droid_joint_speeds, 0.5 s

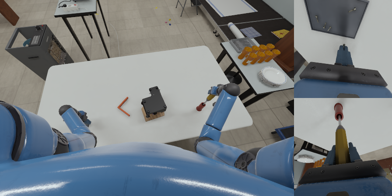R joints 26 10 99 7 -82 -14, 552 -414 254, 45 -9 -89, 20 98 0, 36. L joints 53 11 66 7 -89 -140, 315 484 58, -4 -23 -97, 100 6 -5, 2. Torso joints 831. Base. Camera 94 5 977, 46 4 -89, 9 -100 0

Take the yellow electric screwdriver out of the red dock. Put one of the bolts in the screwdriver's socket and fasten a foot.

[-0.27, -0.04, 0.38, -0.09, -0.35, 0.10, 0.72, -0.07, 0.04, -0.13, 0.45, -0.26, 1.26, 1.00, 0.000, 0.000, 0.000, 0.000]
